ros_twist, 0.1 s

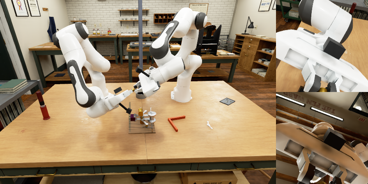R 506 -78 297, 0 87 50, -94 17 -30, 13. L 506 -48 314, 2 -88 -48, -98 -10 14, 30. Camera 1300 -54 674, -90 2 -43, 2 100 -1

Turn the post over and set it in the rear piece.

right_twist: {linear: {x: 0.000, y: 0.000, z: 0.000}, angular: {x: 0.00, y: 0.00, z: 0.00}}
right_gripper: {position: 0.000}
left_twist: {linear: {x: 0.000, y: -0.017, z: -0.001}, angular: {x: 0.00, y: 0.00, z: 0.00}}
left_gripper: {position: 0.030}
